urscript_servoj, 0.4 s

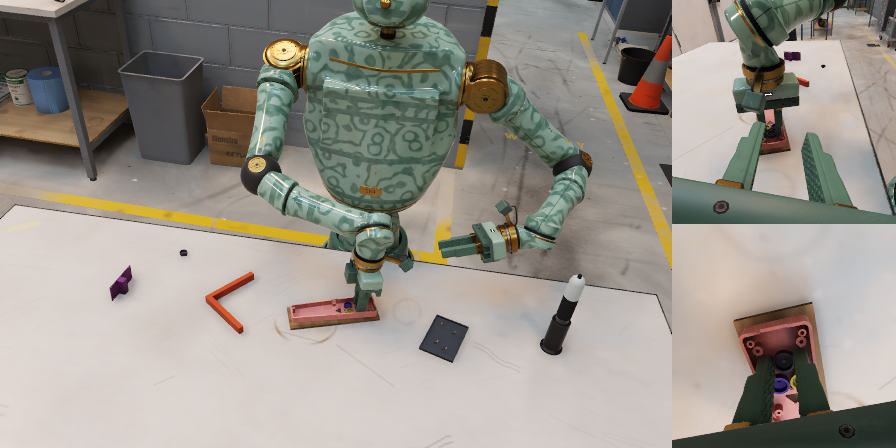R joints 71 4 -87 78 94 -108 -1, 461 20 786, 3 -7 -100, 94 35 1, 19. L joints 1 55 -10 115 142 -62 -80, 390 192 924, 20 -95 -23, -95 -14 -28, 35. Torso joints 297. Base. Camera 1409 75 1739, -79 -10 -61, -16 99 5
servoj([1.2356, 0.0716, -1.5140, 1.3641, 1.6439, -1.8842, -0.0249]) # right
rq_move(212) # right
servoj([0.0152, 0.9655, -0.1682, 2.0132, 2.4763, -1.0851, -1.4028]) # left
rq_move(175) # left
set_torso([0.297])
set_base([0.000, 0.000, 0.0000])

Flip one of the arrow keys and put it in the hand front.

servoj([1.2069, 0.1218, -1.4707, 1.3958, 1.6248, -1.8140, -0.0957]) # right
rq_move(221) # right
